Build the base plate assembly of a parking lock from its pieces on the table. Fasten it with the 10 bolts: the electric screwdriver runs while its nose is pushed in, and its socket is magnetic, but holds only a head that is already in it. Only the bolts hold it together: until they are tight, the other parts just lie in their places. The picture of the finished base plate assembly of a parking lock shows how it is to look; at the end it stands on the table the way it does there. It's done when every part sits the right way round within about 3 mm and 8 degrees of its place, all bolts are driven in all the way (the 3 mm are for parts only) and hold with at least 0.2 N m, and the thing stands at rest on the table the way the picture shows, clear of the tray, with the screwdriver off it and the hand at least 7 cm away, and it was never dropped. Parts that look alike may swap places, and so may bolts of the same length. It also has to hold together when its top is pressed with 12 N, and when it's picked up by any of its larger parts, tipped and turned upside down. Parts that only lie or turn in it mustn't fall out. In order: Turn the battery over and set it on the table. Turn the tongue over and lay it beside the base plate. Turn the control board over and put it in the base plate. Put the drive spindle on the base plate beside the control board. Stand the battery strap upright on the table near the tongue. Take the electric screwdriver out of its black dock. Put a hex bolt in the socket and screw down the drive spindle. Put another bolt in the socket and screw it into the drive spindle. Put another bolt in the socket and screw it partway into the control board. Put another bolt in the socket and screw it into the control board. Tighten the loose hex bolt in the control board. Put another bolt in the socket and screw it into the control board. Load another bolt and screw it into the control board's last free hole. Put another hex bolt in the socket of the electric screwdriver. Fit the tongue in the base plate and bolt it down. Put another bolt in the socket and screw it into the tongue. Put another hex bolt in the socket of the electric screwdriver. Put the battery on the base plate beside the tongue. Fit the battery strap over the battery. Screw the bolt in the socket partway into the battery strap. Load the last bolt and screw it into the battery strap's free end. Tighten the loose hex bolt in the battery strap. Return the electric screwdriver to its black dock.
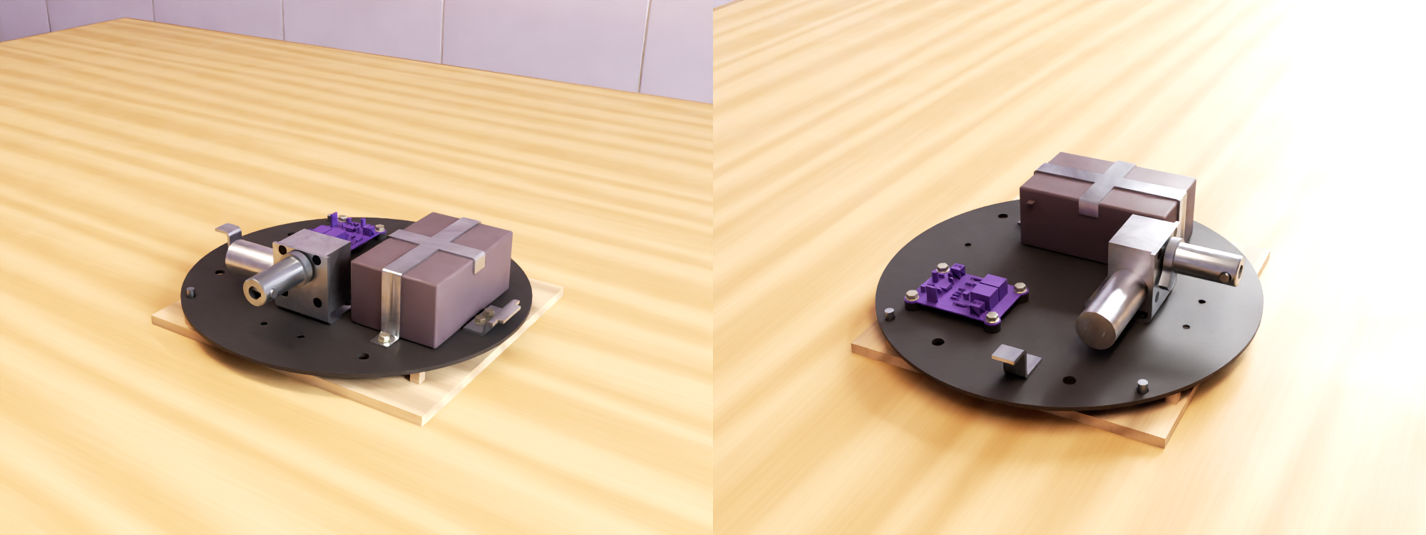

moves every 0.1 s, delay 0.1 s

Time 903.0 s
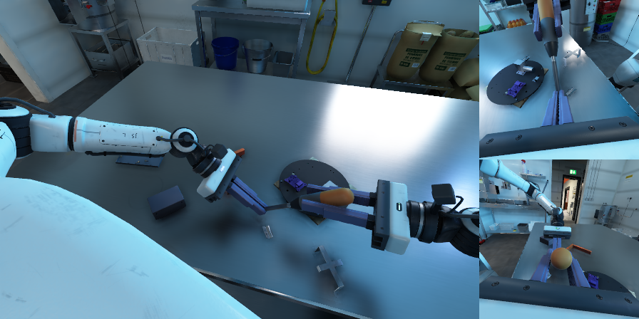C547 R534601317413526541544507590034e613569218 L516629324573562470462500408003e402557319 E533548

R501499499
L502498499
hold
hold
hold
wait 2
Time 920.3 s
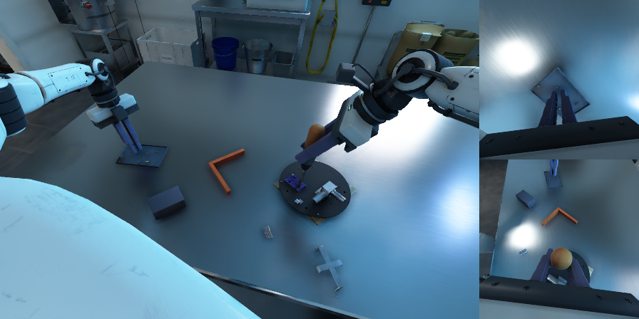C547 R537598346456587523546500589034e589530260 L410636386515598488563499577010e402548321 E533548

hold
hold
hold
hold
hold
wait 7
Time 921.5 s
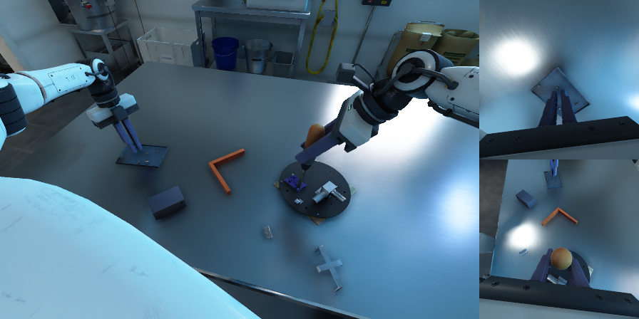C547 R537598346456587523546500589034e589530260 L410636386515598488563499577010e402548321 E533548

hold
hold
hold
hold
hold
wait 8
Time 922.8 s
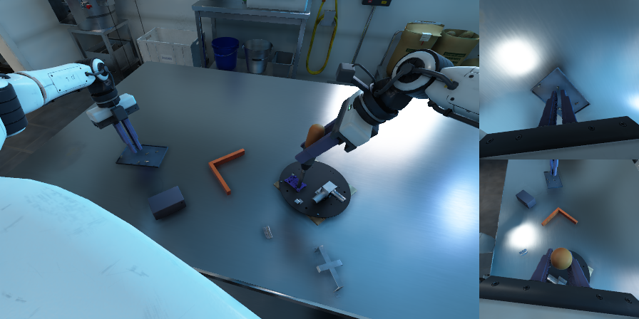C547 R537598346456587523546500589034e589530260 L410636386515598488563499577010e402548321 E533547

hold
hold
hold
hold
hold
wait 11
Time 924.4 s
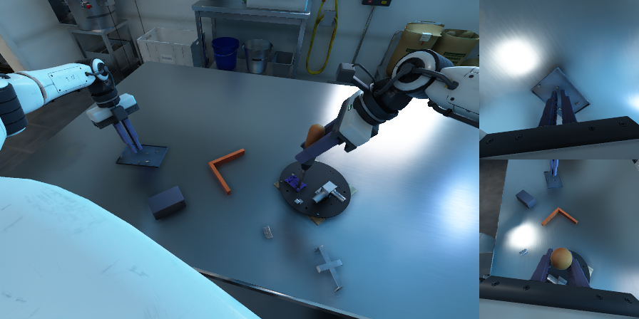C547 R537598346456587523546500589034e589530260 L410636386515598488563499577010e402548321 E533548

hold
hold
hold
hold
hold
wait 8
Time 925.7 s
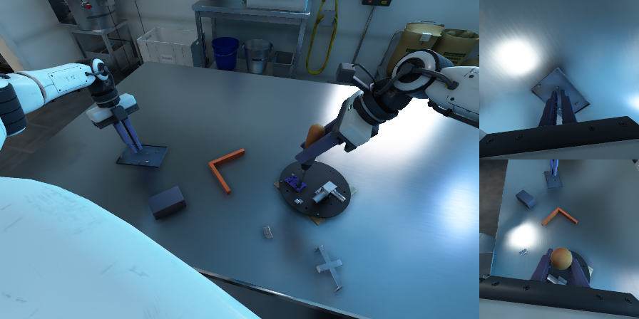C547 R537598346456587523546500589034e589530260 L410636386515598488563499577010e402548321 E533548

hold
hold
hold
hold
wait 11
R501501500
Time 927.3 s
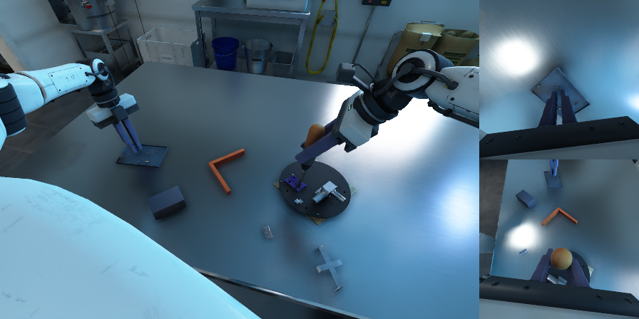C547 R537598346456587523546500589034e589530260 L410636386515598488563499577010e402548321 E533548

R502503500
R502504499
R502504500
R500504500
R499503500
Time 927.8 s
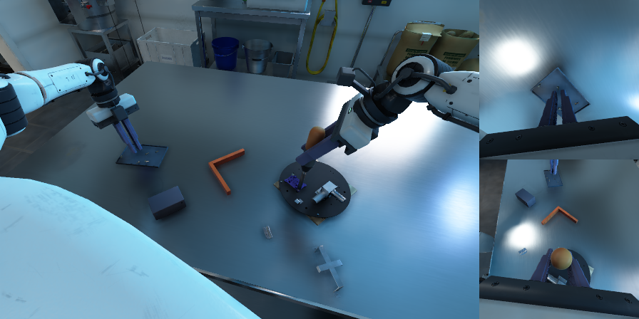C547 R538600346456587523546500589034e589531260 L410636386515598488563499577010e402548321 E533548

R498501500
R499500500
hold
hold
hold
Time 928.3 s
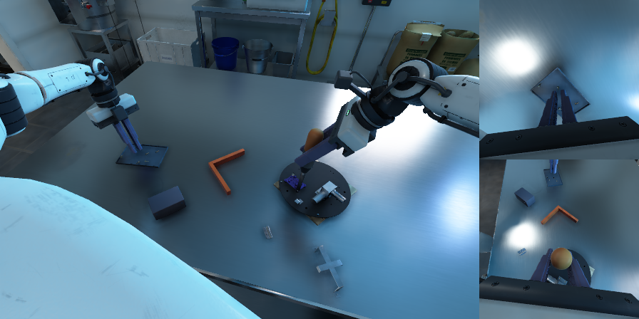C547 R537601346456587523547500589034e589532260 L410636386515598488563499577010e402548321 E533548

hold
hold
hold
hold
hold
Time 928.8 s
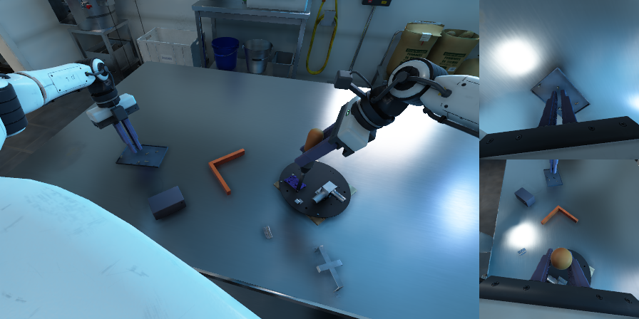C547 R537601346456587523546500589034e589532260 L410636386515598488563499577010e402548321 E533548

hold
hold
hold
hold
hold
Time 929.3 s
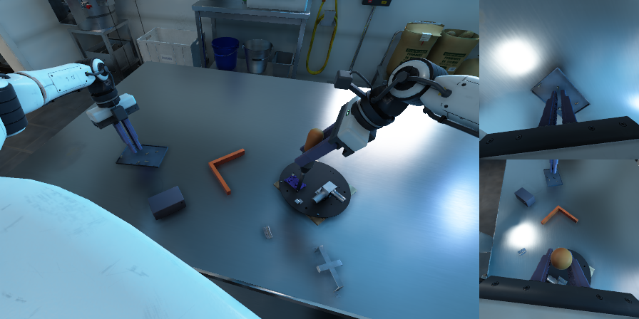C547 R537601346456587523546500589034e589532260 L410636386515598488563499577010e402548321 E533548

hold
hold
hold
hold
R500499500
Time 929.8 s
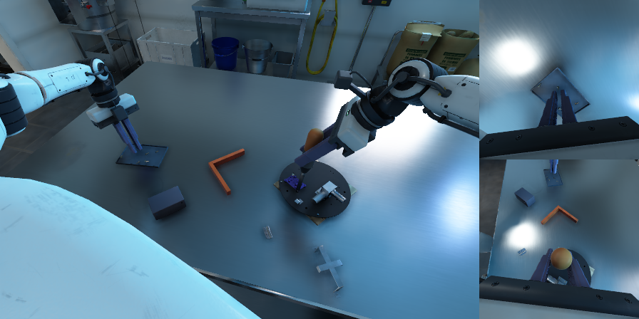C547 R537601346456587523546500589034e589532260 L410636386515598488563499577010e402548321 E533548

hold
hold
hold
hold
hold
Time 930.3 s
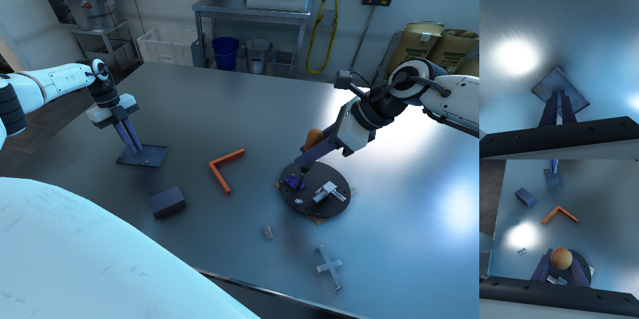C547 R537601346456587523546500589034e589532260 L410636386515598488563499577010e402548321 E533548

hold
hold
hold
hold
hold
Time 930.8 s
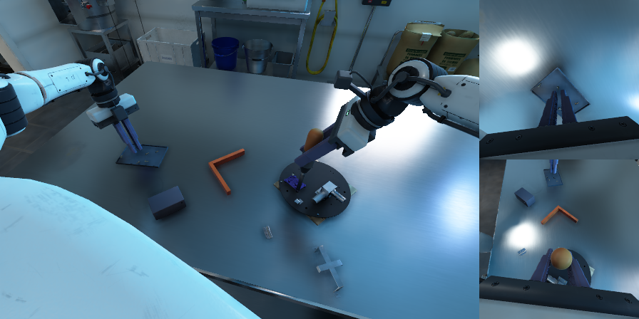C547 R537601346456587523546500589034e589532260 L410636386515598488563499577010e402548321 E533548

hold
hold
hold
hold
hold
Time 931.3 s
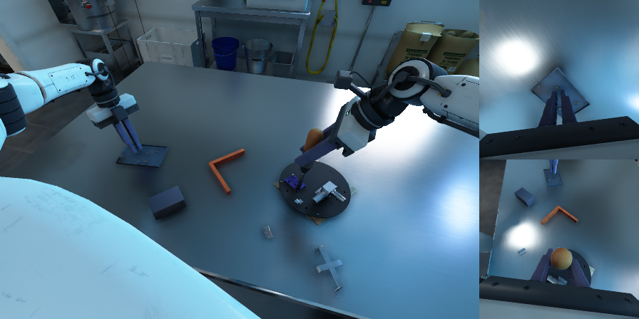C547 R537601346456587523547500589034e589532260 L410636386515598488563499577010e402548321 E533548

hold
hold
hold
hold
hold
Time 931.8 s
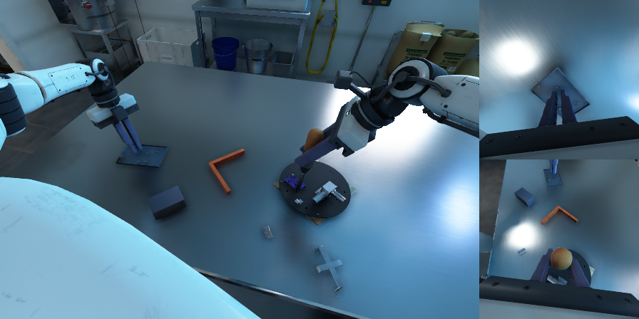C547 R537601346456587523547500589034e589532260 L410636386515598488563499577010e402548321 E533548

hold
hold
hold
hold
hold
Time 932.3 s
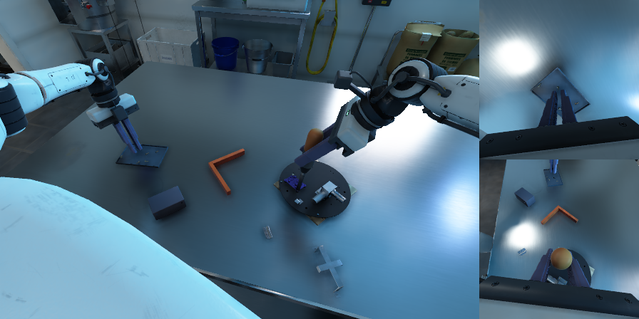C547 R537601346456587523546500589034e589532260 L410636386515598488563499577010e402548321 E533548

hold
hold
hold
hold
hold
hold
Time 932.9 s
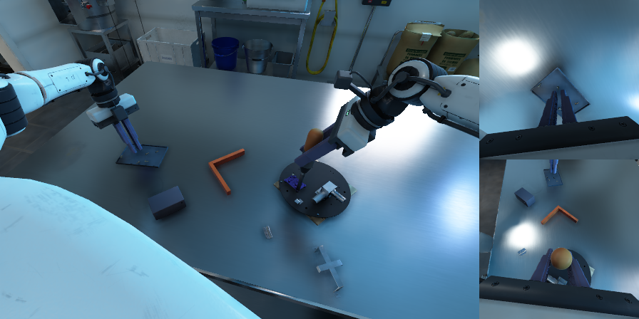C547 R537601346456587523546500589034e589532260 L410636386515598488563499577010e402548321 E533547

hold
hold
hold
hold
hold
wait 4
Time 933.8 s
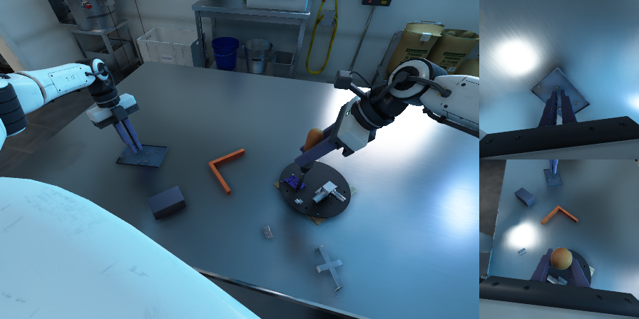C547 R537601346456587523547500589034e589532260 L410636386515598488563499577010e402548321 E533548

hold
hold
hold
hold
hold
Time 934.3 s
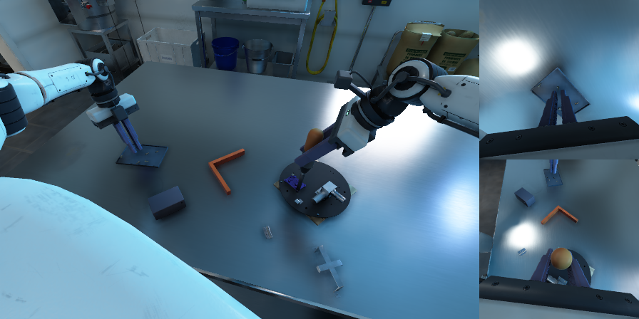C547 R537601346456587523546500589034e589532260 L410636386515598488563499577010e402548321 E533547

R500499500
hold
hold
hold
hold
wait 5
